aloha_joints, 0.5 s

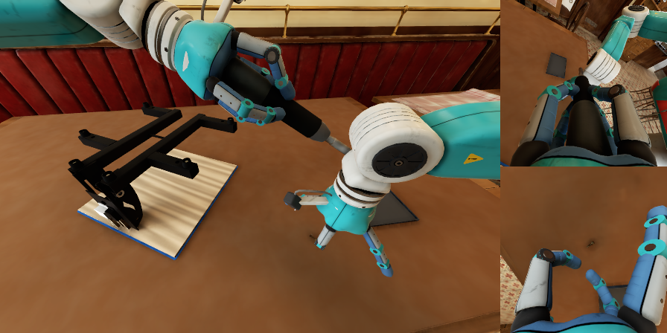R joints 56 31 -83 103 -122 78 -61, 342 -100 806, 0 0 -100, 84 -55 0, 14, tips 0 -14 111, 96 0 108, 0 14 111, -96 0 108. L joints 50 52 -60 118 -80 34 -45, 374 27 1040, 0 -89 -45, -17 -45 88, 22, tips 0 17 123, 17 0 123, 0 -18 122, -18 0 123. Torso joints 523. Base. Head 12 42. Camera 158 18 1124, 73 16 -67, 21 -98 0
[0.873, 0.916, -1.040, 2.063, -1.398, 0.588, -0.789, 0.17, 0.000, 0.017, 0.123, 0.017, 0.000, 0.123, 0.000, -0.018, 0.122, -0.018, 0.000, 0.123, 0.972, 0.538, -1.453, 1.790, -2.128, 1.358, -1.073, 0.11, 0.000, -0.014, 0.111, 0.096, 0.000, 0.108, 0.000, 0.014, 0.111, -0.096, 0.000, 0.108, 0.523, 0.000, 0.000, 0.000, 0.211, 0.733]

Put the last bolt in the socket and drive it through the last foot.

[0.845, 1.001, -0.941, 2.063, -1.229, 0.667, -0.881, 0.06, 0.001, -0.009, 0.105, -0.024, -0.007, 0.088, 0.003, 0.021, 0.091, 0.021, -0.007, 0.090, 0.934, 0.461, -1.479, 1.657, -2.175, 1.300, -1.071, 0.12, 0.000, -0.014, 0.111, 0.096, 0.000, 0.108, 0.000, 0.014, 0.111, -0.096, 0.000, 0.108, 0.524, 0.000, 0.000, 0.000, 0.213, 0.732]
